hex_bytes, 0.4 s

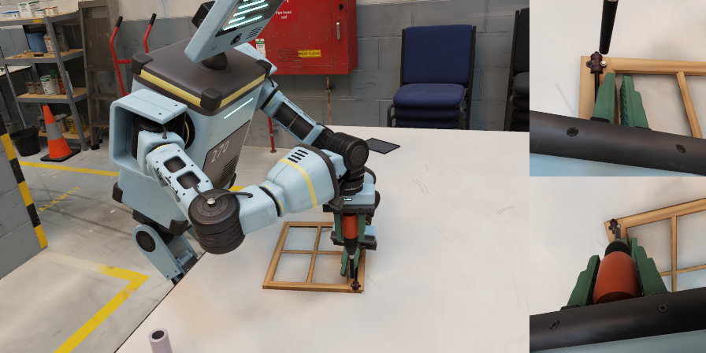R 128 598 928, 0 100 1, -98 0 21, 38. L 122 729 969, -33 56 -76, -91 1 40, 8. Base. Camera 755, -5 42 91, 99 11 0

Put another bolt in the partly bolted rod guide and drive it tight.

800800800800800800FFF800800800800800800EAC800800800
